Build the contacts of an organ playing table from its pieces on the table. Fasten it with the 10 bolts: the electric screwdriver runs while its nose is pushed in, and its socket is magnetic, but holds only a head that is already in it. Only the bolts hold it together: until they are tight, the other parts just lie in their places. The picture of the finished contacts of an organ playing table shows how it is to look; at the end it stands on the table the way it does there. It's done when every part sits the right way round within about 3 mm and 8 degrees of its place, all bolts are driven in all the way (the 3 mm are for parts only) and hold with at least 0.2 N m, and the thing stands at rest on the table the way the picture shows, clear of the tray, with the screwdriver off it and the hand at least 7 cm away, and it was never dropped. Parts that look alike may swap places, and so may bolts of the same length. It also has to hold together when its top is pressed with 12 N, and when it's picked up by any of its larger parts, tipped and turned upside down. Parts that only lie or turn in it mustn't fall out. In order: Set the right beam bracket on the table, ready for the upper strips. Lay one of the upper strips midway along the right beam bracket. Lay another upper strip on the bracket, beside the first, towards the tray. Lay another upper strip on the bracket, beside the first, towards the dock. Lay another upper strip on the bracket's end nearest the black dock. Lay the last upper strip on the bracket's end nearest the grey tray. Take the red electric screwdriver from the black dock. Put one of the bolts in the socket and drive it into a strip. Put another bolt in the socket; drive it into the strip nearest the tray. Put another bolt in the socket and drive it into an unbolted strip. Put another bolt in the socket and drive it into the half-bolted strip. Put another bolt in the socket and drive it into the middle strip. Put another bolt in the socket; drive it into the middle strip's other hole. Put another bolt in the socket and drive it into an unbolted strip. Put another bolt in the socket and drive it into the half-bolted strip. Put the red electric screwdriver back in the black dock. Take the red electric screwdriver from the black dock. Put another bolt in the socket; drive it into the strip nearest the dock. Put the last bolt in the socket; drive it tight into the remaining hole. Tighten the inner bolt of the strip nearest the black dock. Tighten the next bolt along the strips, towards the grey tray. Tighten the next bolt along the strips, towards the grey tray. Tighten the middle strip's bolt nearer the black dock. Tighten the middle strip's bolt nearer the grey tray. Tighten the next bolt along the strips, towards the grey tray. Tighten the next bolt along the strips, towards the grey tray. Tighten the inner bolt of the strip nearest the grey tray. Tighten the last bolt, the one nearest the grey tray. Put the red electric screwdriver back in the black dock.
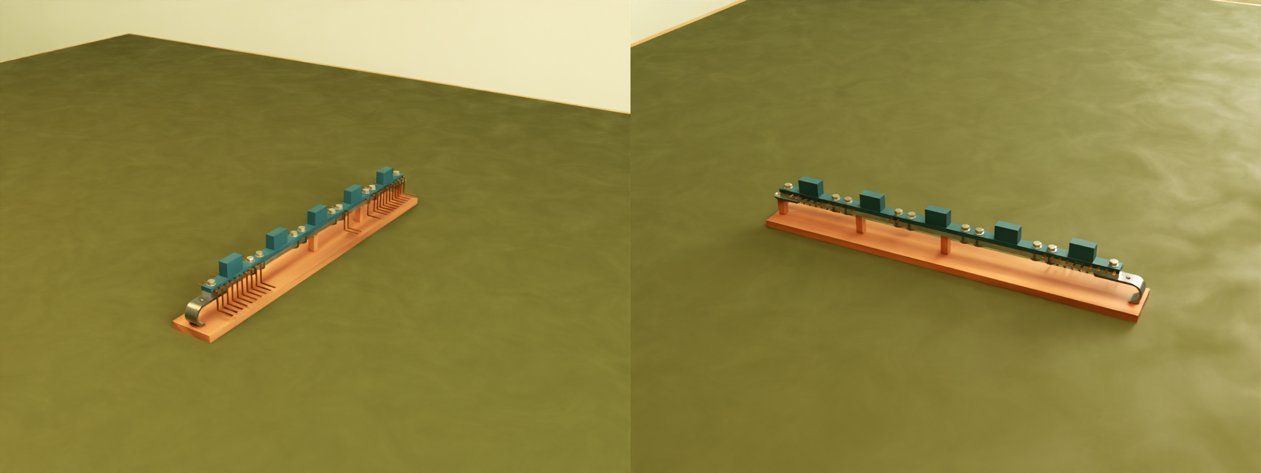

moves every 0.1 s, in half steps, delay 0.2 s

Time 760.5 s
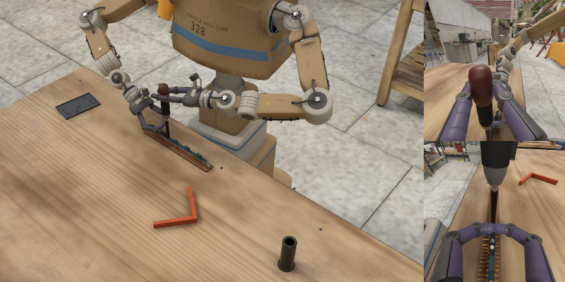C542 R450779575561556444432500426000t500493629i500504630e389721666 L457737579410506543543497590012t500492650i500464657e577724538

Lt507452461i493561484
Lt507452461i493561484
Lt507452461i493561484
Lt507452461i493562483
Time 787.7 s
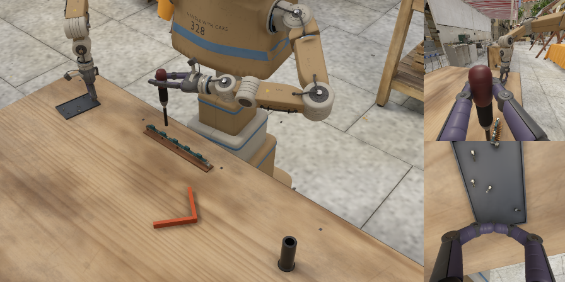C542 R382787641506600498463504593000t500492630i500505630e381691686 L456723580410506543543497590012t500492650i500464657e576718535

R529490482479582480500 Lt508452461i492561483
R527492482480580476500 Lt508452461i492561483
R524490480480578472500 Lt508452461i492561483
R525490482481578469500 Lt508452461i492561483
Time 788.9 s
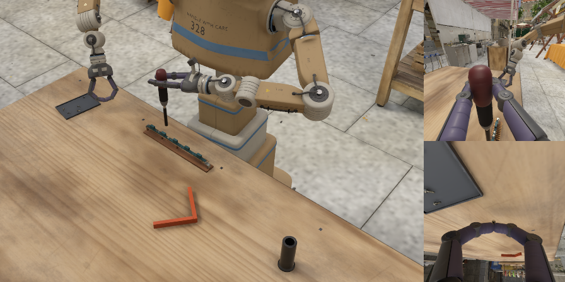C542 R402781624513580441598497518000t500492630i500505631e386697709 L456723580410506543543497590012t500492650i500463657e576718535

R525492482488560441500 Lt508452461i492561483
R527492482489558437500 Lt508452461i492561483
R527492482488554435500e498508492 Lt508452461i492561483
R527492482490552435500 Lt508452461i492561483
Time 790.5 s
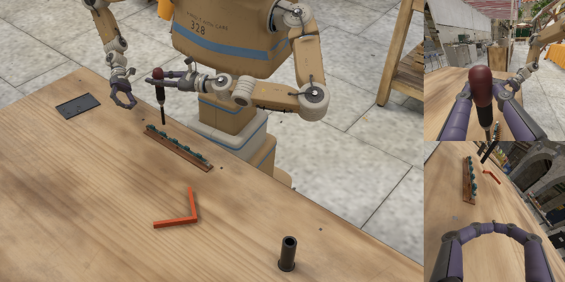C542 R415776607519529406426441467000t500492630i500505631e388716702 L452723583410506543543497590012t500492650i500464657e571719535

R524492479496508433500 L417496561t508452461i492561483e400508528
R522494477496504454500 L419496560t508452461i492561483
R514494479497502476500 L436496546t508452461i492561483
R508496482 L456496532t508452461i492561483
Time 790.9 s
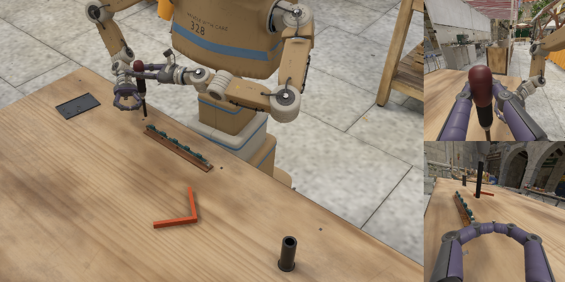C542 R420777602523513404403490476000t500492630i500505631e392726697 L435723595410506544544497590012t500492650i500464657e551723539

R506496491 L477498517t508452461i492561483
Lt508452461i492561484
Lt508452461i492561484
Lt508452461i492561484
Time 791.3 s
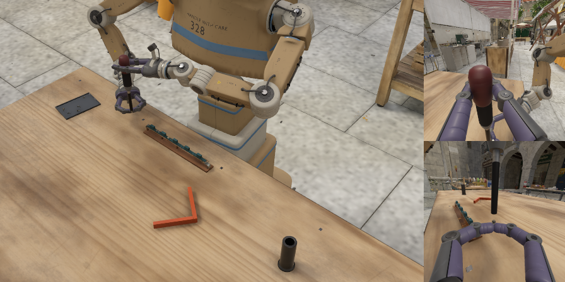C542 R422777599523510403403500477000t500492630i500505631e393730694 L424724602410506544543497590012t500492650i500464657e539723545

Lt508452461i492562483
Lt508452461i492562483
Lt508452461i492562483
Lt508452461i492562483
Lt508452461i492561483
Lt508452461i492561483
Lt508452461i492561483
Lt508452461i492561483
Lt508452461i492561483
Lt508452461i492561483
Lt508452461i492561483
Lt508452461i492561483
Lt508452461i492561484
Lt508452461i492561484
Lt508452461i492561484
Lt508452461i492562483
Lt508452461i492562483
Lt508452461i492562483
Lt508452461i492562483
Lt508452461i492561483
Lt508452461i492561483
Lt508452461i492561483
Lt508452461i492561483
Lt508452461i492561483
Lt508452461i492561483
Lt508452461i492561483
Lt508452461i492561484
Lt508452461i492561484
Lt508452461i492561484
Ri500496497 Lt508452461i492562483
Lt508452461i492562483
Lt508452461i492562483
Lt508452461i492562483
Lt508452461i492561483
Lt508452461i492561483
Lt508452461i492561483
Lt508452461i492561483
Lt508452461i492561483
Lt508452461i492561483
Lt508452461i492561483
Lt508452461i492561483
Lt508452461i492561484
Lt508452461i492561484
Lt508452461i492561484
Lt508452461i492562483
Lt508452461i492562483
Lt508452461i492562483
Lt508452461i492562483
Lt508452461i492561483
Lt508452461i492561483
Lt508452461i492561483
Lt508452461i492561483
Lt508452461i492561483
Lt508452461i492561483
Lt508452461i492561483
Lt508452461i492561484
Lt508452461i492561484
Lt508452461i492561484
Lt508452461i492562483
Lt508452461i492562483
Lt508452461i492562483
Lt508452461i492562483
Lt508452461i492561483
Lt508452461i492561483
Lt508452461i492561483
Lt508452461i492561483
Lt508452461i492561483
Lt508452461i492561483
Lt508452461i492561483
Lt508452461i492561483
Lt508452461i492561484
Lt508452461i492561484
Lt508452461i492561484
Lt508452461i492562483
Lt508452461i492562483
Lt508452461i492562483
Lt508452461i492562483
Lt508452461i492561483
Lt508452461i492561483
Lt508452461i492561483
Lt508452461i492561483
Lt508452461i492561483
Lt508452461i492561483
Lt508452461i492561483
Lt508452461i492561484
Lt508452461i492561484
Lt508452461i492561484
Lt508452461i492562483
Lt508452461i492562483
Lt508452461i492562483
R504496499 Lt508452461i492562483
R505496495502502500500 Lt508452461i492561483
R504494491502504500500 Lt508452461i492561483
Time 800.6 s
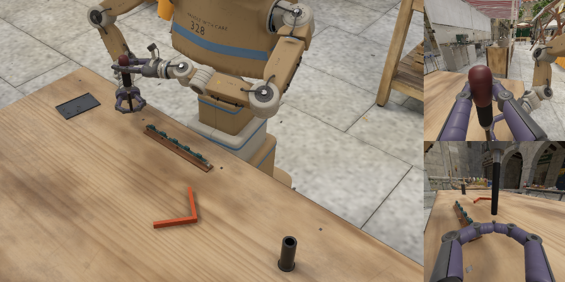C542 R422777599523510403403500477000t500492630i500505631e393729694 L424724602410506543543497590012t500492650i500464657e539724545

R505494487500506500500 Lt508452461i492561483
R505494487 Lt508452461i492561483
R504494491500504500500 Lt508452461i492561483
R503492495 Lt508452461i492561483
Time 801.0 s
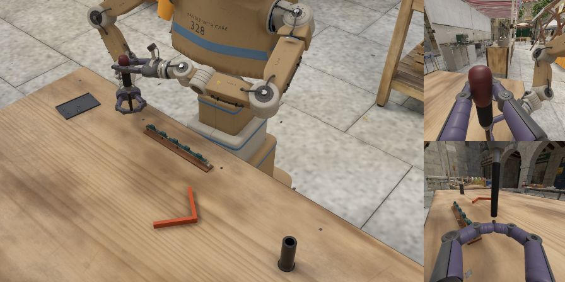C542 R422777597521510403402500479000t500492630i500505631e393730694 L424724602410506543543497590012t500492650i500464657e539724545

Lt508452461i492561483
Lt508452461i492561483
Lt508452461i492561484
Lt508452461i492561484
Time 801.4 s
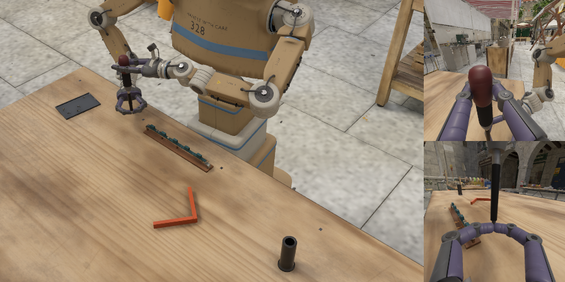C542 R422776596519510402402500481000t500492630i500505631e393731693 L424724602410506543543497590012t500492650i500464657e539724545

Lt508452461i492561484
Lt508452461i492562483
Lt508452461i492562483
Lt508452461i492562483
Lt508452461i492562483
Lt508452461i492561483
Lt508452461i492561483
Lt508452461i492561483
Lt508452461i492561483
R504492501 Lt508452461i492561483
R504490501 Lt508452461i492561483
Lt508452461i492561483
R500496500 Lt508452461i492561483
Lt508452461i492561484
L502494502t508452461i492561484
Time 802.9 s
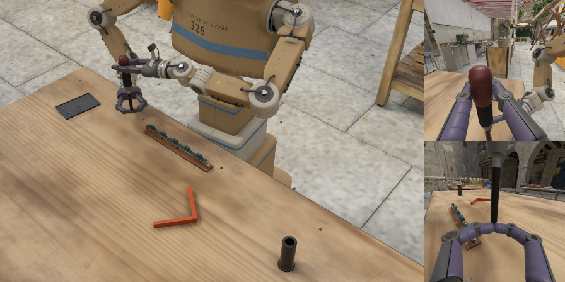C542 R423775596519510402402500481000t500492630i500505631e393730693 L424724602410506543543497590012t500492650i500464657e539724545

L502490502t508452461i492561484
L504486501t508452461i492562483
Ri500495497 L504480501t508452461i492562483
L504484501t508452461i492562483
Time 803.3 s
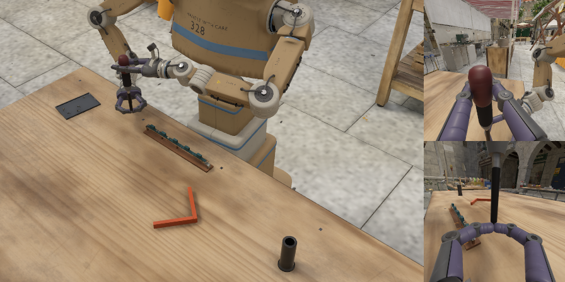C542 R422775596519510402402500481000t500492630i500505631e393730693 L424723602410506543543497590013t500492650i500462657e539723545

L502490502t508452461i492562483
Lt508452461i492561483
Lt508452461i492561483
L504496499t508452461i492561483
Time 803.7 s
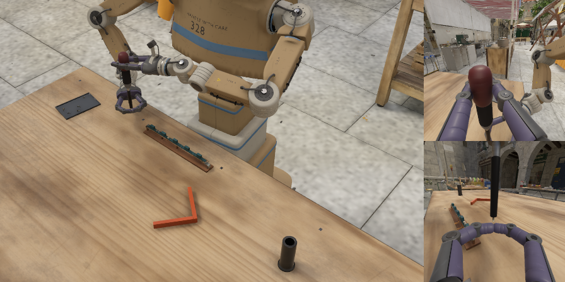C542 R422775596519510402402500481000t500493629i500504630e393730693 L424721602410506543543497590012t500492650i500464657e538722544

Lt508452461i492561483
Lt508452461i492561483
R502498502 Lt508452461i492561483
Lt508452461i492561483
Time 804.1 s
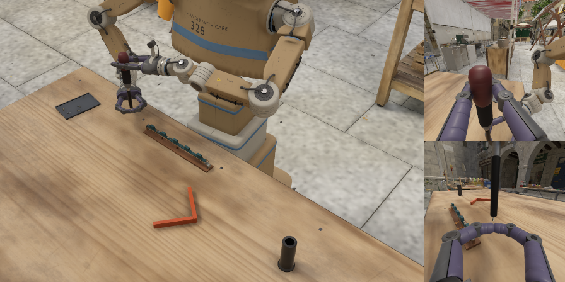C542 R422775596519510402402500481000t500493629i500504630e393730693 L424721602410506543543497590012t500492650i500464657e539722544

Lt508452461i492561484
Lt508452461i492561484
Lt508452461i492561484
Lt508452461i492562483
Lt508452461i492562483
Lt508452461i492562483
Lt508452461i492562483
Lt508452461i492561483
Lt508452461i492561483
Lt508452461i492561483
R504496499502498502500 L509496496t508452461i492561483e505492493
R508496498 L518494490t508452461i492561483
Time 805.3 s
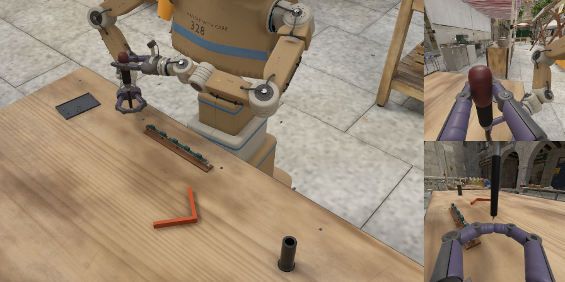C542 R422775596519510402402500481000t500493629i500504630e393730693 L424721602410506543543497590012t500492650i500464657e539722544

R518498490509492506500 L538496478t508452461i492561483
R531498481519486510500e477468480 L558498465t508452461i492561483
R545496470530474516500 L572506454t508452461i492561483
R558494465535466519500 L575510451t508452461i492561484
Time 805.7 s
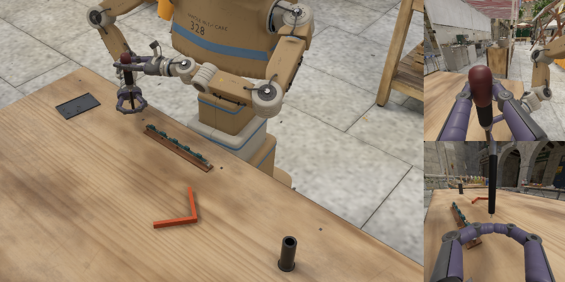C542 R424775595521513403402499478000t500493629i500504630e392729693 L428721600410506543543497590012t500492650i500464657e542721542

R565496462535458521500 L577514449t508452461i492561484e586494480
R567498459534452517500 L577516451t508452461i492561484
R563500458532452514500 L574518454t508452461i492562483
R557502459527454511500 L567520457498502500500t508452461i492562483
